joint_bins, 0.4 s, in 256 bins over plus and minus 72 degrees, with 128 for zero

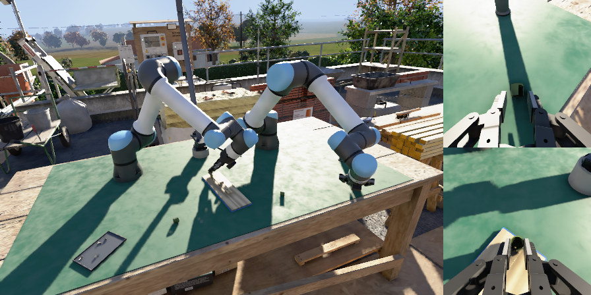R joints 45 32 95 82 89 2, 271 -8 50, -51 -49 -71, -69 73 -1, 19. L joints -10 41 84 95 125 136, 638 525 36, -50 50 -71, 70 71 1, 32. Camera 1313 -317 676, -85 29 -43, 35 94 -5

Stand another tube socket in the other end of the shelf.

128 128 128 128 128 128 0 127 128 130 131 128 127 95
